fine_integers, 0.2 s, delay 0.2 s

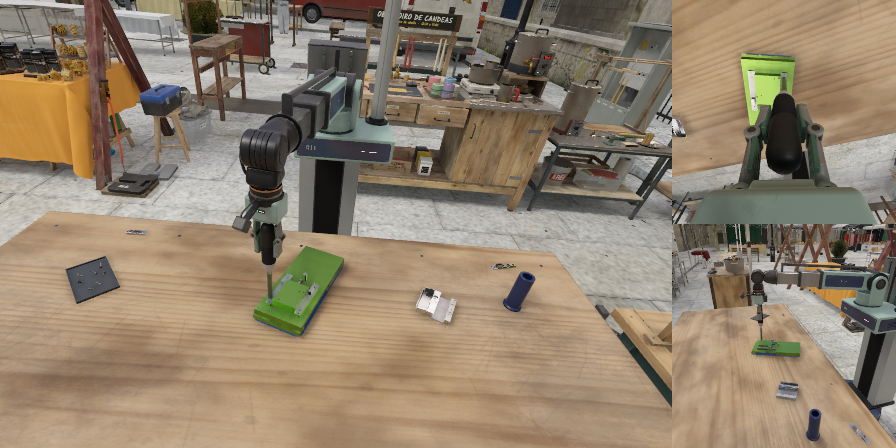R 688 -122 207, 0 -1 -100, -27 -96 1, 32. Base. Camera 1270 -1 686, -82 3 -57, -1 100 8
68754,-12215,20678,31034,-4341,-52,3184,0,0,0

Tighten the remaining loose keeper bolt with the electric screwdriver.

68352,-12303,20514,31014,-4335,-69,2191,-1,-1,0
